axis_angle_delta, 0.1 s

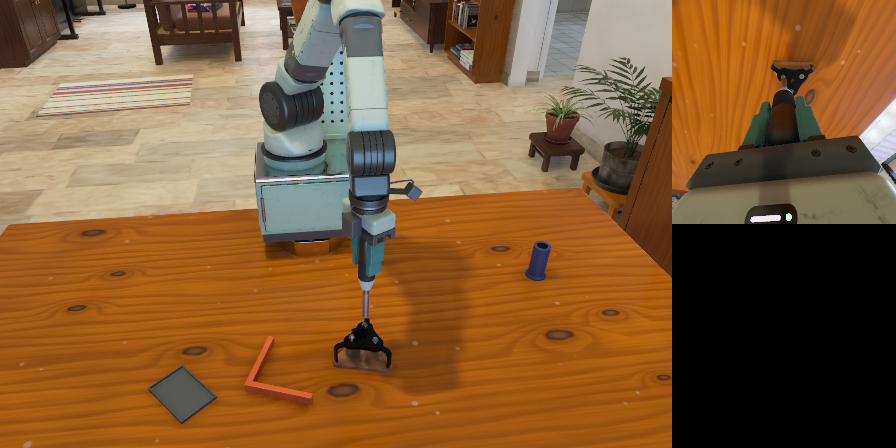R 424 86 222, 0 -1 -100, 88 47 -1, 33. Camera 1198 -45 817, -83 8 -55, 10 99 -1

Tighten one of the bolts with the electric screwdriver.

position: 0.0 0.0 -0.2; rotation: -0.43 -0.84 -0.33 0.2; gripper: 0.0
